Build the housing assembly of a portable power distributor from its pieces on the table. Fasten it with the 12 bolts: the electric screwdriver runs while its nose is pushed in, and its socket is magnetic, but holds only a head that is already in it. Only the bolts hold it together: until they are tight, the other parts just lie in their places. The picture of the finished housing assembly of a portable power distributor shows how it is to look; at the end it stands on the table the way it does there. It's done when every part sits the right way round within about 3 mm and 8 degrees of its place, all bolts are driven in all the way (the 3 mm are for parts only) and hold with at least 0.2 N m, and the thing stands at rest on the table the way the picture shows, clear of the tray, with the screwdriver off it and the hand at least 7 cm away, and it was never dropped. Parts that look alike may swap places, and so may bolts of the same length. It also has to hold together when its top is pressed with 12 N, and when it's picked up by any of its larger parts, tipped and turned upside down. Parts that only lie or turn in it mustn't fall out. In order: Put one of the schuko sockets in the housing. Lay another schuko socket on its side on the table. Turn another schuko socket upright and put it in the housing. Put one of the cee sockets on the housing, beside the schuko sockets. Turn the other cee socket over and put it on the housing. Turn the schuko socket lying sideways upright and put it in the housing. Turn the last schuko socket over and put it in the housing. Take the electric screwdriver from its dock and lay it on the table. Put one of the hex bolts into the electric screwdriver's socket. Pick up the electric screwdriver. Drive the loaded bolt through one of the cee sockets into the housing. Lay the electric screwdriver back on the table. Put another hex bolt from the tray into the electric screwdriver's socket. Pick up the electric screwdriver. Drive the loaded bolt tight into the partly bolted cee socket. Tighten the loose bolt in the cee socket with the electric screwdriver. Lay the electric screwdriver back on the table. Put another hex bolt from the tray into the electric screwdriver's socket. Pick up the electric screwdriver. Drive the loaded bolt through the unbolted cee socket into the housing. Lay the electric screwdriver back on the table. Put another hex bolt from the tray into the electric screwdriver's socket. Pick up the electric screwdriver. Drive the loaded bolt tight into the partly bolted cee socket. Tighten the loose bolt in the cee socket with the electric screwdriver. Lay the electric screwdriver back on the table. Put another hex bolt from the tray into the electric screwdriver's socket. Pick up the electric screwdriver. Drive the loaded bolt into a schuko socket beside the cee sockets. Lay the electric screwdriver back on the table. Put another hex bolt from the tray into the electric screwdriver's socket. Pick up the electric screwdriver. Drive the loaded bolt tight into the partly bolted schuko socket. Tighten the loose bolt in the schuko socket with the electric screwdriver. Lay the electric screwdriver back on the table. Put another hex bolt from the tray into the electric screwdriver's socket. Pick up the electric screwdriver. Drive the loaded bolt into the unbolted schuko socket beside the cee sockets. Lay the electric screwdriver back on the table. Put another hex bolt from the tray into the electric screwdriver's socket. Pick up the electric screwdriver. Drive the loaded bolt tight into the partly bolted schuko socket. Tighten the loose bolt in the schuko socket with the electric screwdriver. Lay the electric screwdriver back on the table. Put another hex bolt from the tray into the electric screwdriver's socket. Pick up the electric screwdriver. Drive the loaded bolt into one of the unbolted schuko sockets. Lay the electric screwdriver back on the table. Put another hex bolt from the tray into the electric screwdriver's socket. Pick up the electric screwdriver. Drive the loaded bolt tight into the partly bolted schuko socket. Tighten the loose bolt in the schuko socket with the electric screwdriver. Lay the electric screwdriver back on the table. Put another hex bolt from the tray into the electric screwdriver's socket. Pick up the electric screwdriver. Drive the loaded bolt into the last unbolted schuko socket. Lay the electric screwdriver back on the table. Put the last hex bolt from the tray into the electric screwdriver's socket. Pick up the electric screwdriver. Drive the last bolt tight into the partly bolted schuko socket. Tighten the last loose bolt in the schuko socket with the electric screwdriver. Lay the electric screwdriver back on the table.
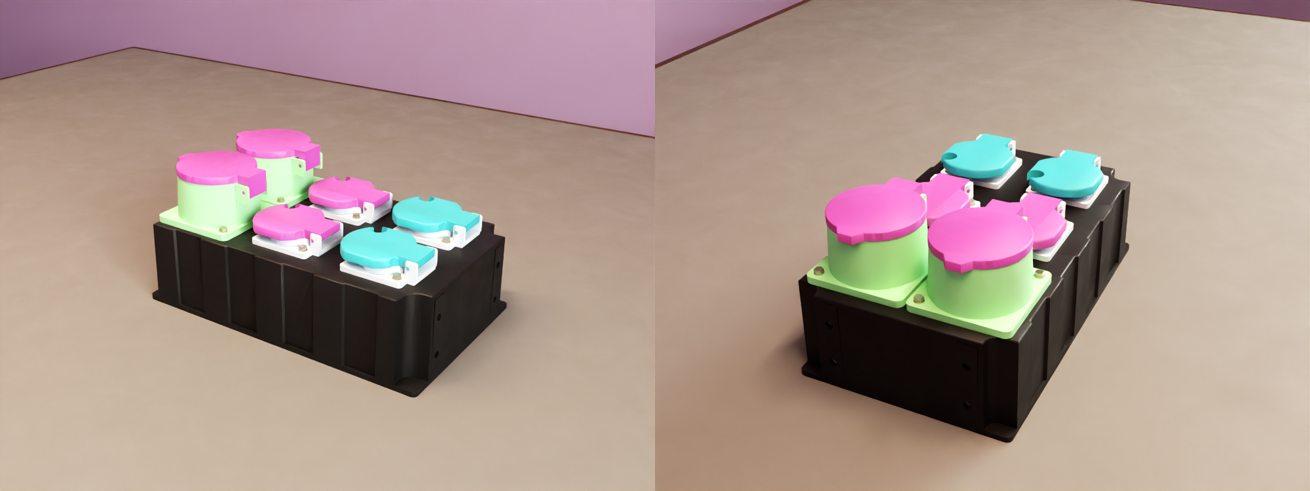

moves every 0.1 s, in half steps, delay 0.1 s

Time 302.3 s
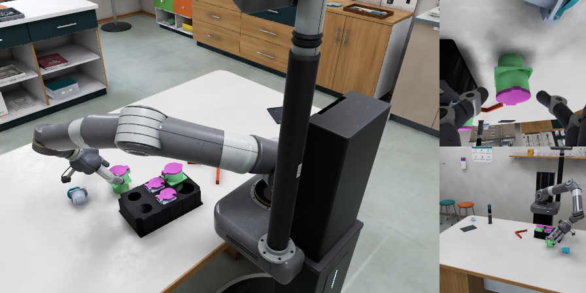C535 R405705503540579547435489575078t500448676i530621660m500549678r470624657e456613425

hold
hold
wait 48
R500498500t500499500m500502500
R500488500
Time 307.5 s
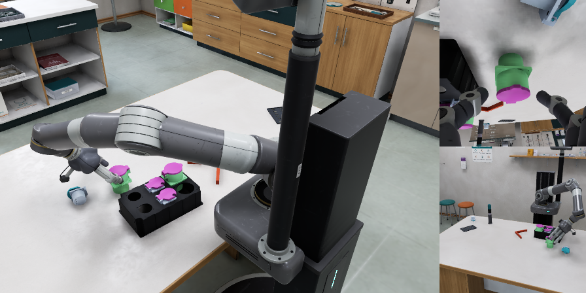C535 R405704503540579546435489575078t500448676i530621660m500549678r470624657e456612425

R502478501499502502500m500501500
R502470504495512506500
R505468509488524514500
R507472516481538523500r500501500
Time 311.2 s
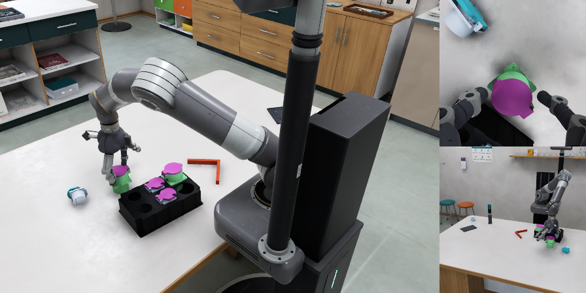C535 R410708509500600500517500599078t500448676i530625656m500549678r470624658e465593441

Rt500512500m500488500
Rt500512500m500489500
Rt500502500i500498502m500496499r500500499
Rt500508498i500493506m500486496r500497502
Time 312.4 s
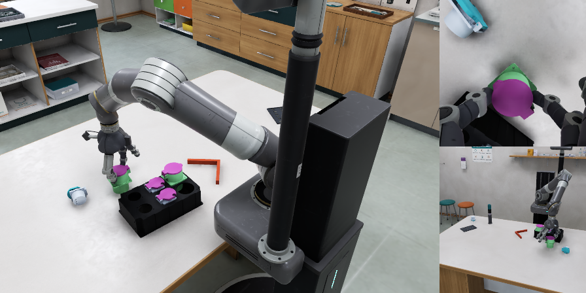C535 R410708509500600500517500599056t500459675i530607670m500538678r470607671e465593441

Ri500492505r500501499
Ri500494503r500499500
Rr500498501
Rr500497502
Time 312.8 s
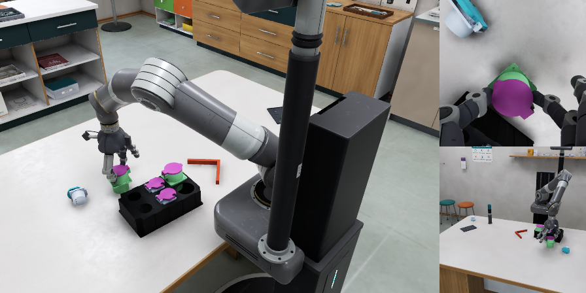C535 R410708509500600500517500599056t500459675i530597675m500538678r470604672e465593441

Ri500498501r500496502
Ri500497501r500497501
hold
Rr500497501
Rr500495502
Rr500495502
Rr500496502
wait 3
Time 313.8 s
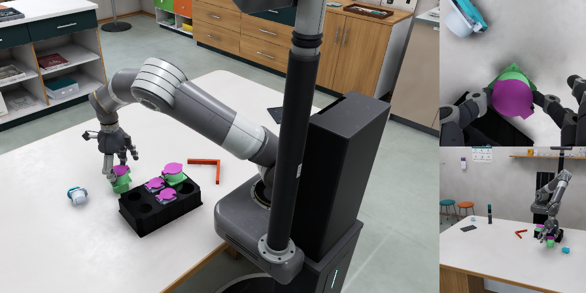C535 R410708509500600500517500599056t500459675i530594676m500538678r470595677e465593441

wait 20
R500498500
R502488501500498500500
R504476501500494500500
R514454499500484500500
R522434495503472500500
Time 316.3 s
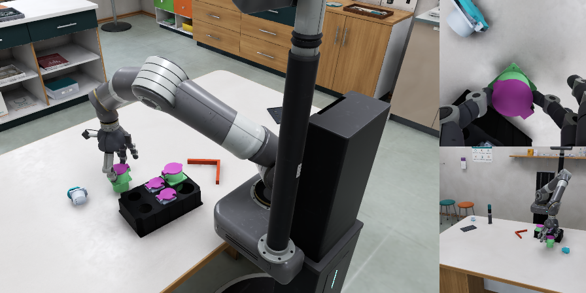C535 R410706509500600500515500599056t500459675i530594676m500538678r470594677e466591442

R530420492503456500500e555444491
R537416487503442500500
R543420486504430501500
R550430487504424501500
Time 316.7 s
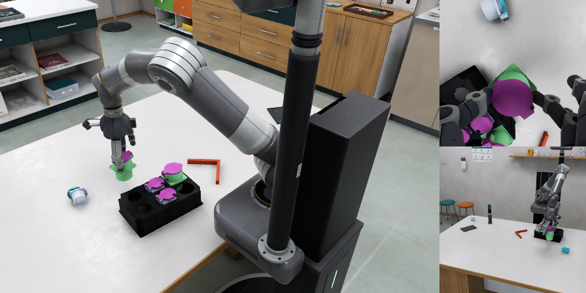C535 R417688507498600502476497597056t500459675i530594676m500538678r470594677e484575441

R556442487504422501500
R557454488504422501500
R557466488503422500500
R556478487503420500500
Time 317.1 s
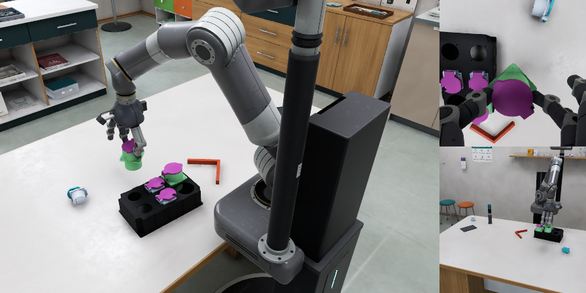C535 R428677504494600504431493572056t500459675i530594676m500538678r470594677e500565445

R553490487503420503500
R553496487502422504500
R554498485500424503500
R554500485500422503500
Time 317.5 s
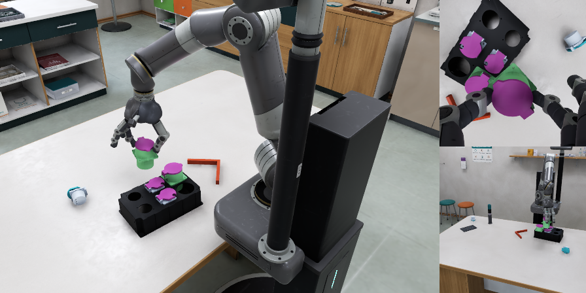C535 R441675501489599501401489512056t500459675i530594676m500538678r470594677e522558452

R553498487499422504500
R551498488497422503500
R553498490497422503500
R553498490497422503500
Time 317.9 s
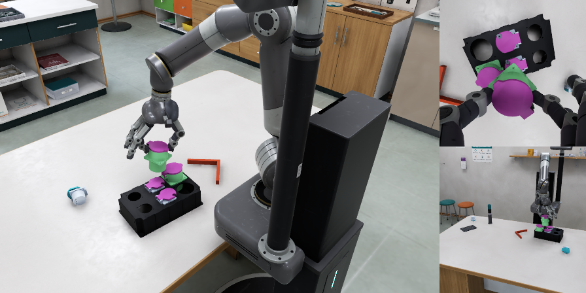C535 R452675498487599495409486460056t500459675i530594676m500538678r470594677e531557454

R553498490496422502500
R551500488496422502500
R547504487496426502500
R544506488496432499500
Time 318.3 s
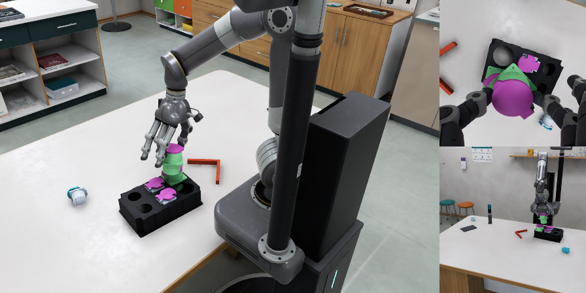C535 R465675495491598485455482413056t500459675i530594676m500538678r470594677e540556455

R533516491496446499500
R521528494497462500500
R514534496498480499500
R508534499500492497500
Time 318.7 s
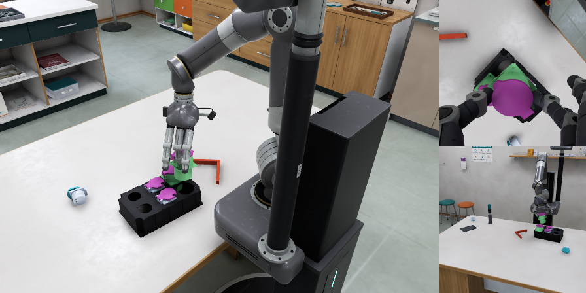C535 R471680493497598480489480403056t500459675i530594676m500538678r470594677e536556455

R504526501
R502516501
hold
R500500500
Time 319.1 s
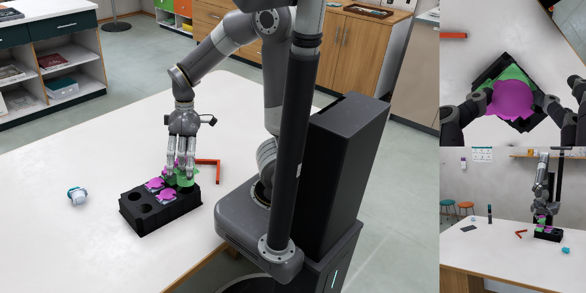C535 R472685493499598480491480402056t500459675i530594676m500538678r470594677e532557455

hold
hold
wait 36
R500500500499500502500
R499508502
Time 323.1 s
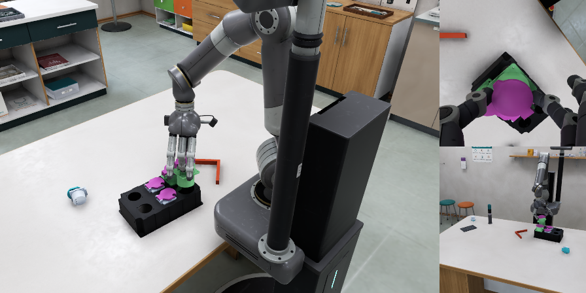C535 R472685493498598480491480402056t500459675i530594676m500538678r470594677e532557455

R497516503497500500500
R497518503e467504493
R500516503
hold
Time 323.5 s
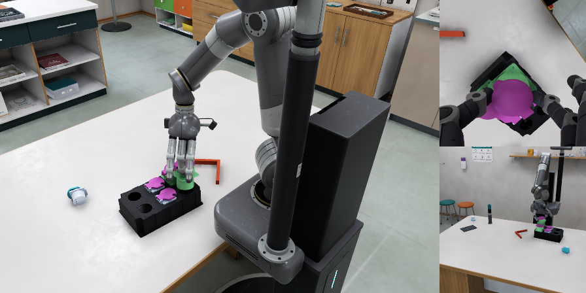C535 R472688494498598479491478403056t500459675i530594676m500538678r470594677e527557454

hold
hold
hold
hold
hold
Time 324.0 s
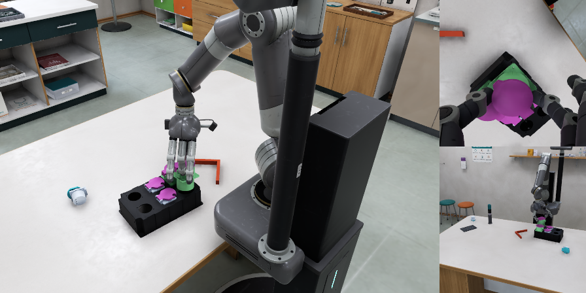C535 R472689494498598479491479403056t500459675i530594676m500538678r470594677e525558454

R500500500
R500504500
R500506500
R500506500
R500504503
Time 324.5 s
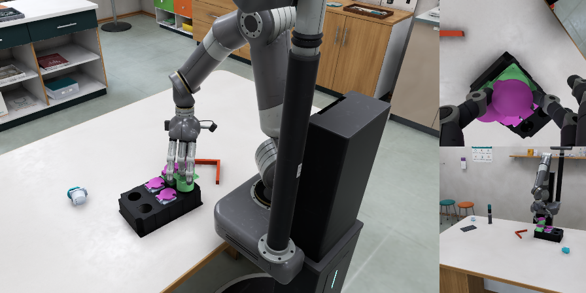C535 R472690494498598479491479403056t500459675i530594676m500538678r470594677e524558454

R500502506
R500500506
R500498503503500500500t500520496
R498500499508500499500
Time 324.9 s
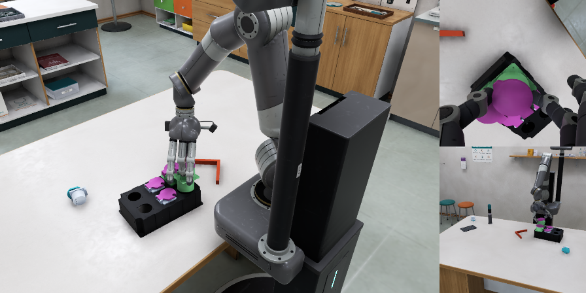C535 R472691494498598479491479403053t500460675i530594676m500536678r470594677e523558454

R500500494513500500500m500471491
R499500492514500499500
R498502490514500499500t500519495
R498504490514500499500
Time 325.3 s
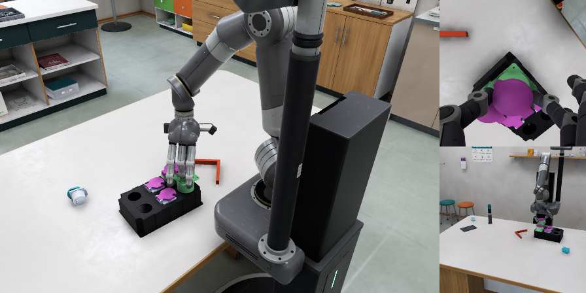C535 R472691493499599487491487401053t500461676i530594676m500537678r470594677e528557454

R499504492514500499500
R499504492511500499500
R498506493508500499500
R498508496507500501500
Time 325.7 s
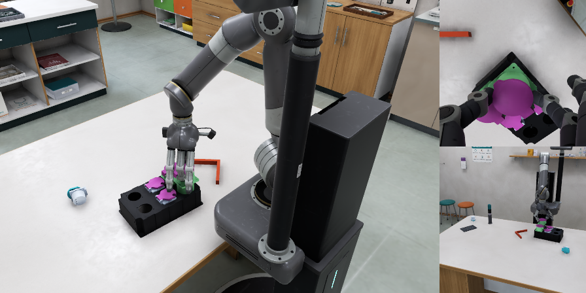C535 R471692491499600496490496401053t500461676i530594676m500537678r470594677e533557454

R501506496506500500500
hold
R500500500
R500500500
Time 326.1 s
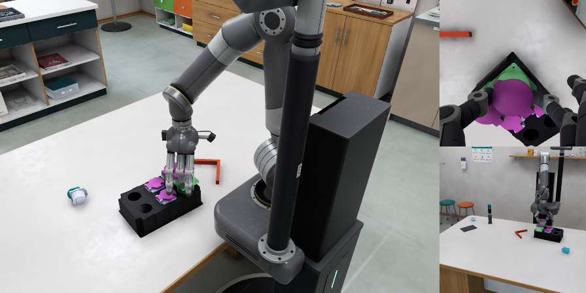C535 R471694490500600499490499400053t500461676i530594676m500537678r470594677e533557454

hold
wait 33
R500504500502500501500
R501510498
R501516498502500501500
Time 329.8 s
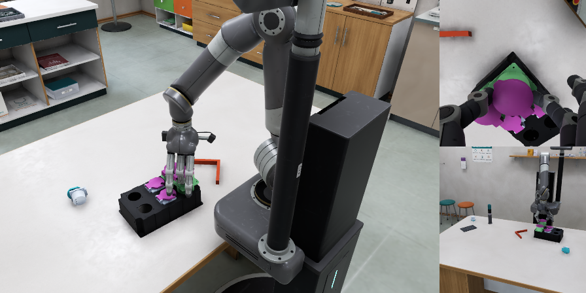C535 R471695490499600499490499400053t500461676i530594676m500537678r470594677e532557454

R502522501
R502524501
R500522500
R500514500
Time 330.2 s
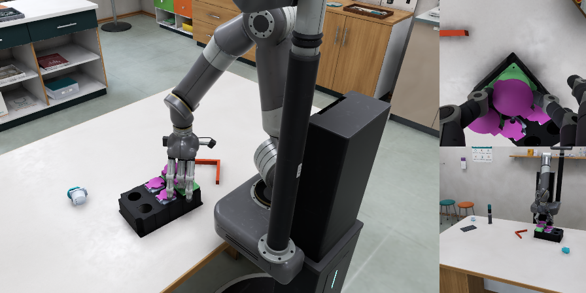C535 R471700490499600500490500400053t500461676i530594676m500537678r470594677e527557452

R500508500
hold
hold
hold
hold
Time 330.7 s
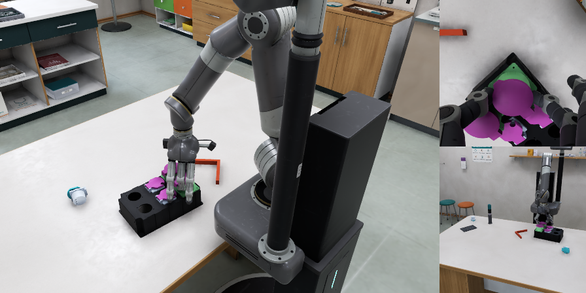C535 R471701490499600500490500400053t500461676i530594676m500537678r470594677e524558452

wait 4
Rt500510498m500485497
Rt500501500m500499500
R501500498t500499500m500501500
Rt500497500m500502500
R500496500t500496500m500503500
R502488501t500494500i500509496m500506500r500509496
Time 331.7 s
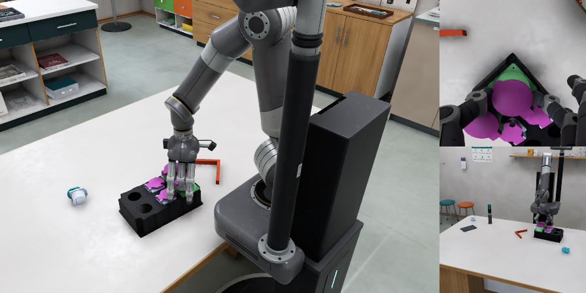C535 R472701490499600500490500400057t500459676i530594676m500538678r470594677e525558452

R502474501i500519490r500517491
R499456502i500520489m500504500r500522486
R499450502i500516489r500519487
R501456498i500511492r500513490
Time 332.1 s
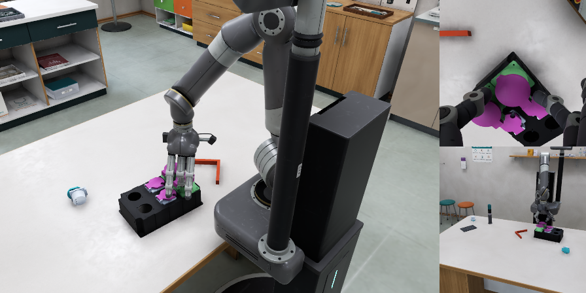C535 R472693490498600500490500400067t500454676i530615665m500544678r470616664e536556454

R501470498i500509492r500508494
R500486500r500503497
Rr500503497
Ri500502498
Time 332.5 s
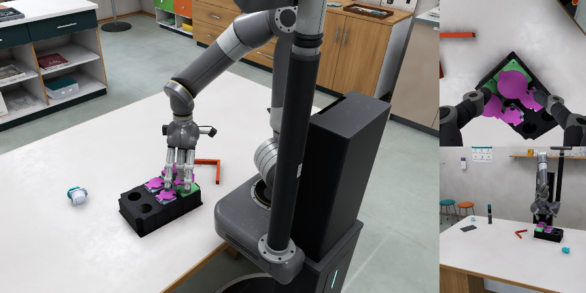C535 R472689490499600500490500400068t500454676i530623658m500544678r470623659e541556456

hold
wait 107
R498500499500502500500t500496500m500504500
R493500499500508500500t500492500m500508500
R487500500499516502500t500493500m500507500
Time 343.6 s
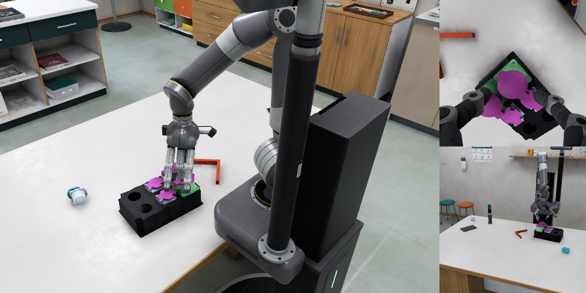C535 R472689490499600500490500401069t500453676i530624657m500545678r470624657e540556456

R472502502500532503500
R459502505500546503500
R446502505500560503500
R439500504502570504500
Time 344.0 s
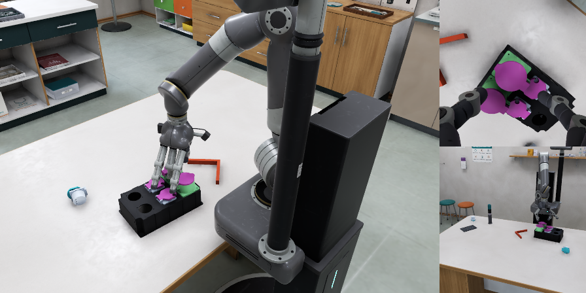C535 R466689490498600500467499406082t500447676i530624657m500552678r470624657e534557454

R436500504502576504500
R436502504502578504500e437510473
R436502504503576505500
R436502504505576504500
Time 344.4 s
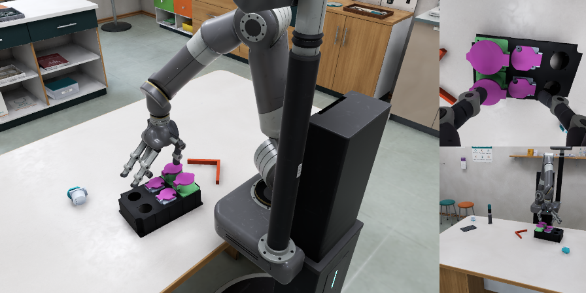C535 R452689492497600503421499439082t500446676i530624657m500552678r470624657e520558449

R437500507503576503500e431522463
R435500509503576503500
R435500506505576504500
R436502504506578502500e428540452
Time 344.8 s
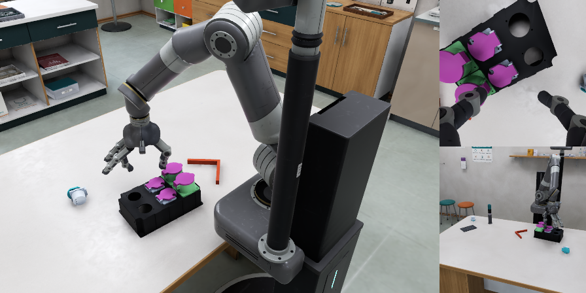C535 R438690493499600508400499493082t500446676i530624657m500552678r470624657e504563441

R435502503504578501500
R432504503504576501500
R434504507504576501500e421562463
R437506507503576500500
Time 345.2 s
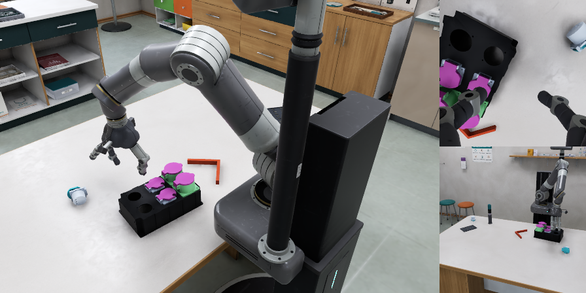C535 R423690494504599511414498551082t500446676i530624657m500552678r470624657e487574431

R435510503504576498500
R435514506504576498500
R435516506501576498500
R435518503501576498500e433582514
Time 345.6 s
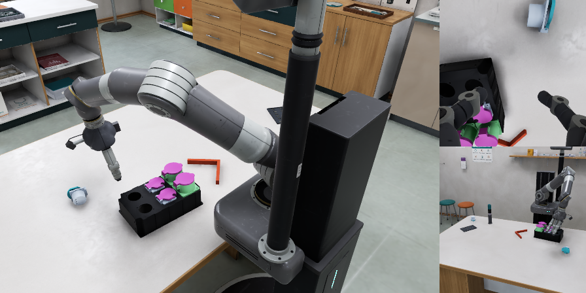C535 R407692495513599509465497593082t500446676i530624657m500552678r470624657e466595428

R435520506501576498500
R434520510501576498500
R436518514500576497500
R437518513498576499500
